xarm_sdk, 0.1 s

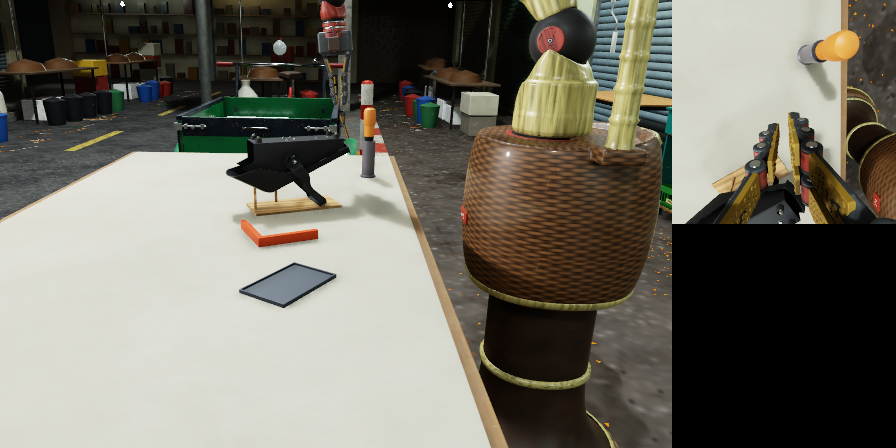R 497 -403 248, -9 3 -100, -99 6 9, 11. Base. Camera 457 1195 400, 3 -95 -31, -100 -3 1
arm.set_servo_cartesian([497.2, -402.6, 247.8, 174.7, 1.4, -93.5])
arm.set_gripper_position(71)
base.move(0.0, 0.0, 0.0)

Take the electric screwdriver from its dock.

arm.set_servo_cartesian([497.3, -402.7, 247.7, 174.7, 1.4, -93.5])
base.move(0.0, -43.3, 0.0)
